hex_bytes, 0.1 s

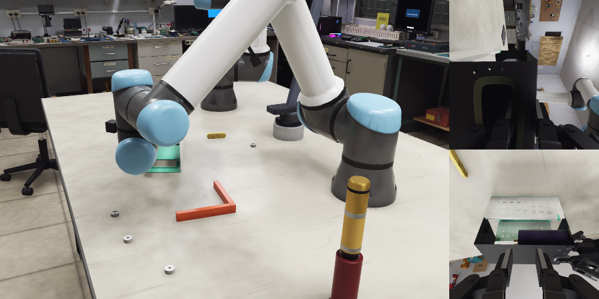R -38 229 1142, -56 83 0, 2 2 -100, 30. L -178 309 1037, -3 -1 100, 0 -100 -1, 22. Camera 471, 0 36 93, 100 -1 0

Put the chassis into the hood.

800800800800800800A717FA7F07FF800800800FFF
